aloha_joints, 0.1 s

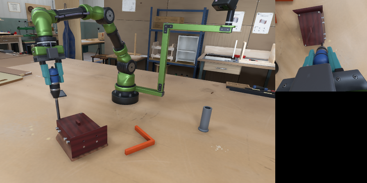R joints 14 27 7 73 -19 94 -108, 480 -34 241, 6 20 -98, 94 -34 -1, 36. Camera 928 512 450, -85 -39 -35, -44 90 5
[0.253, 0.471, 0.129, 1.278, -0.329, 1.641, -1.882, 0.38]

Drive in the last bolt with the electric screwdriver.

[0.258, 0.470, 0.131, 1.302, -0.309, 1.601, -1.875, 0.28]
